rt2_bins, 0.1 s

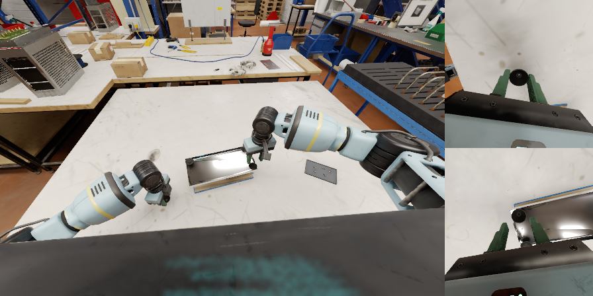R 474 -172 154, 1 0 -100, -19 98 0, 46. L 383 220 31, 0 0 -100, 98 -18 0, 37. Base. Camera 112 -6 663, 65 -5 -76, -8 -100 0

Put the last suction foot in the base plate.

0 128 128 128 128 128 128 149 129 126 140 128 128 117 254 128 128 128
